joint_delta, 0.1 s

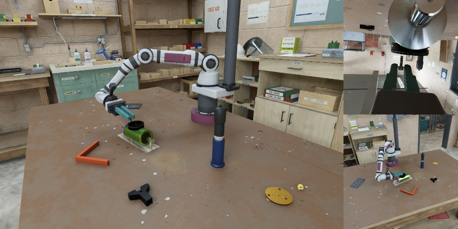R joints 26 76 60 5 135 -14, 421 8 113, -17 97 -18, -98 -17 1, 11. Camera 679 774 408, -48 -80 -35, -85 52 -3

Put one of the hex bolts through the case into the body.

R498502498502500498489
